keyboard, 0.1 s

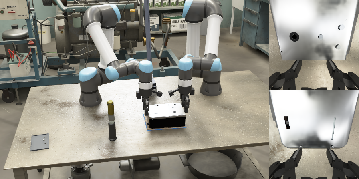R 40 954 1744, -1 100 0, 9 0 -100, 66. L 269 953 1766, 2 100 1, -9 0 100, 66. Camera 1045, -1 43 90, 100 3 0

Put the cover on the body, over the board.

R> f2 L> f1 x1
